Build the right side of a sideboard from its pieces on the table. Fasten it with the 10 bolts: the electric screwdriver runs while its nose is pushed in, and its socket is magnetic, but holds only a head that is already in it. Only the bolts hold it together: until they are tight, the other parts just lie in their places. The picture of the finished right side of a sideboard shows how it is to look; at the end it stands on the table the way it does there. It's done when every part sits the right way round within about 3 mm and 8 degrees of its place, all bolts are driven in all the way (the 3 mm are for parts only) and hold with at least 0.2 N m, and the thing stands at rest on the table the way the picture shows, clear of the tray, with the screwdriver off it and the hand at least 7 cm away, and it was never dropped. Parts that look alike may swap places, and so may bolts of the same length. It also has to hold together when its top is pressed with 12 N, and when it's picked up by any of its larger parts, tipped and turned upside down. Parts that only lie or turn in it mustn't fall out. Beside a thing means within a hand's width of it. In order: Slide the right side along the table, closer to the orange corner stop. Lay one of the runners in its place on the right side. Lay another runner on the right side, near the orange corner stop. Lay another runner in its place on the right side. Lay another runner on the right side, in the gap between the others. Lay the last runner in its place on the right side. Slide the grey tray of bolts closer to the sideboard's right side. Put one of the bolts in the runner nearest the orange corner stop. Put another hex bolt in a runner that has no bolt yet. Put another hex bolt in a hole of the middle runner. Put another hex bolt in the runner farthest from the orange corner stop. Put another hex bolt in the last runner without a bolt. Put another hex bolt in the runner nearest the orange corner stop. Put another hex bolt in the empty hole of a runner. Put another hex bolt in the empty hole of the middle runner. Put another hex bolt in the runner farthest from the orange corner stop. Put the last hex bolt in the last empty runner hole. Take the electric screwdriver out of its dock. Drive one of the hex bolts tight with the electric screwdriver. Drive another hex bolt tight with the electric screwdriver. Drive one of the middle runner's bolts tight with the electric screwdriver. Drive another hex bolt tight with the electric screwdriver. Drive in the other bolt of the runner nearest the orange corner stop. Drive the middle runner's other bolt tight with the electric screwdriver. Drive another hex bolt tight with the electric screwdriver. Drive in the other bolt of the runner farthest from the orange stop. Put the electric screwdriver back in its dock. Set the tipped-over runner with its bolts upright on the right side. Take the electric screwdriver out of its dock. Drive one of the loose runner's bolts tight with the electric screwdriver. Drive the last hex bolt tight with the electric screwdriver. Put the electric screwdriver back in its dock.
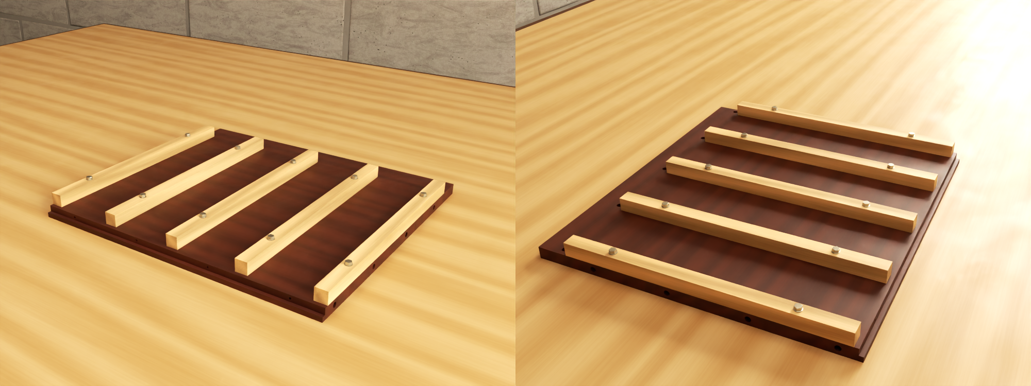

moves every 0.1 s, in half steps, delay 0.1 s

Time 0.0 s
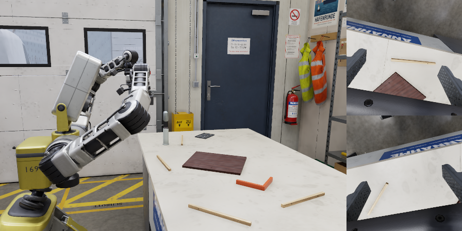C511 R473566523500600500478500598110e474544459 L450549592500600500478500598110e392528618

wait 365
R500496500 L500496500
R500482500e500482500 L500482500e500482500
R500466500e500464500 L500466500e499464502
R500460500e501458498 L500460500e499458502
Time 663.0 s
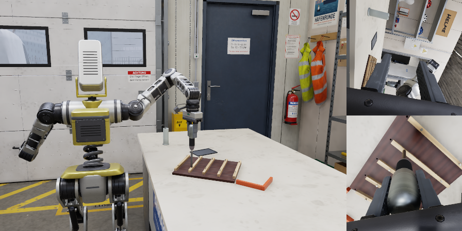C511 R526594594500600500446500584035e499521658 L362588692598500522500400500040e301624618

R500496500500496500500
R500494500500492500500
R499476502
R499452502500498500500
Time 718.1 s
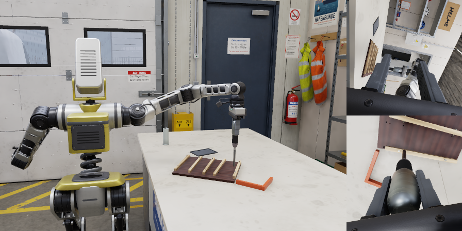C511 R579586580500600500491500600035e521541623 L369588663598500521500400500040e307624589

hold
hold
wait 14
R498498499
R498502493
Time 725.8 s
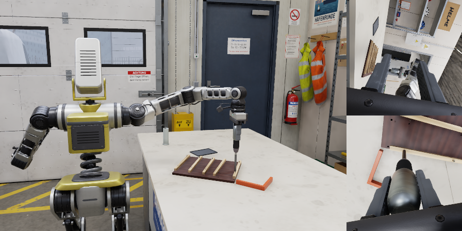C511 R579591576500600500491500600035e522543621 L369588663598500521500400500040e307624589

R500508500
hold
hold
R500508500
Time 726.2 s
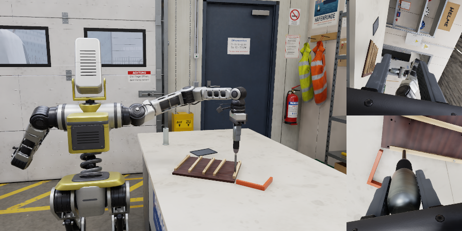C511 R579592576500600500491500600035e522544621 L369588663598500521500400500040e307624589

R500510500
hold
hold
hold
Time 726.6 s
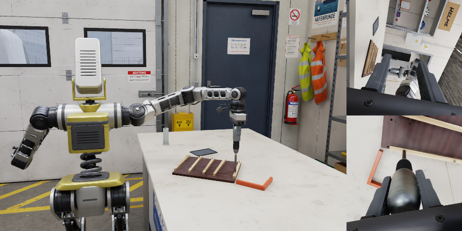C511 R579592576500600500491500600035e522544621 L369588663598500521500400500040e307624589

hold
hold
R498508499
R498510499
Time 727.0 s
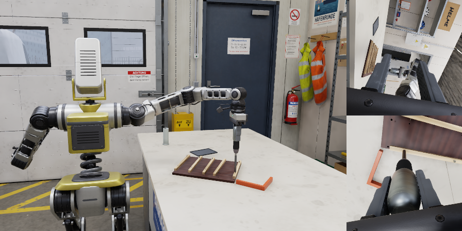C511 R579592576500600500491500600035e522544621 L369588663598500521500400500040e307624589

hold
hold
hold
R500510500
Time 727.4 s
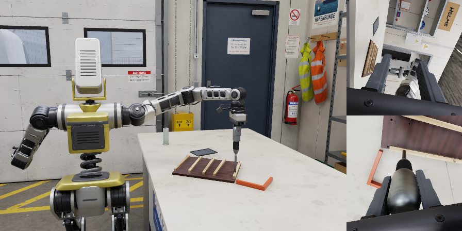C511 R579593576501600500491500600035e522544621 L369588663598500521500400500040e307624589

hold
hold
R500510500
hold
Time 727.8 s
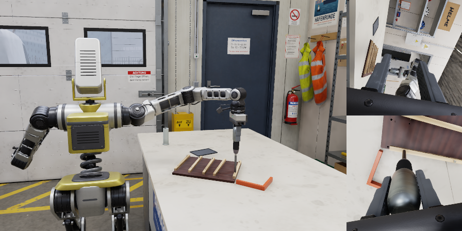C511 R579593576501600500491500600035e522544621 L369588663598500521500400500040e307624589

hold
hold
hold
hold
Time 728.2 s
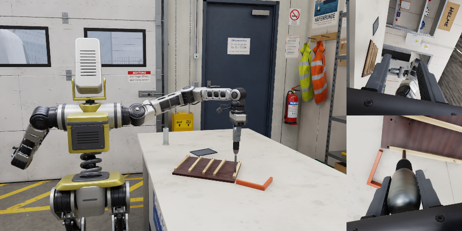C511 R579593576501600500491500600035e522544621 L369588663598500521500400500040e307624589

hold
hold
hold
hold
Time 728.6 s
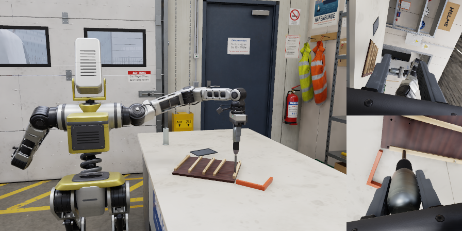C511 R579593576501600500491500600035e522544621 L369588663598500521500400500040e307624589

hold
hold
hold
R500510500
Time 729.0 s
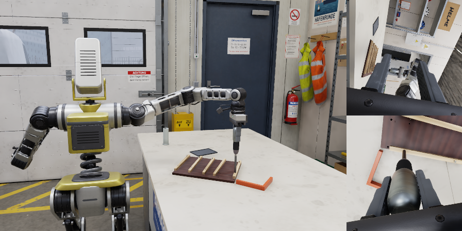C511 R579593576501600500491500600035e522544621 L369588663598500521500400500040e307624589

hold
hold
hold
hold
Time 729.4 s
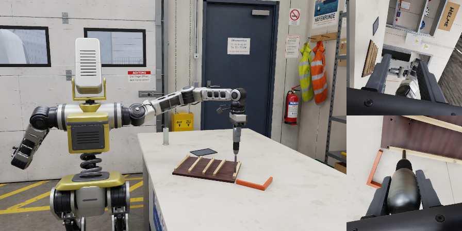C511 R579594576500600500491501600035e522544621 L369588663598500521500400500040e307624589

hold
R498510499
hold
R500508500
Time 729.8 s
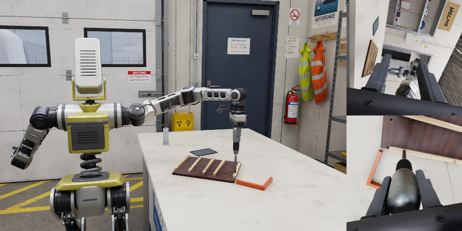C511 R579594576501600500491500600035e522544621 L369588663598500521500400500040e307624589

hold
hold
hold
hold
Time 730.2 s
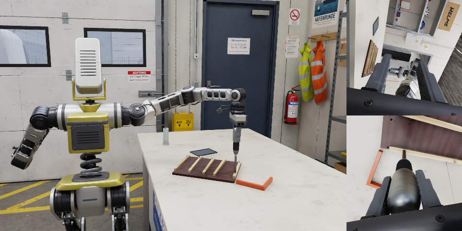C511 R579594576501600500491500600035e522544621 L369588663598500521500400500040e307624589

hold
hold
hold
hold
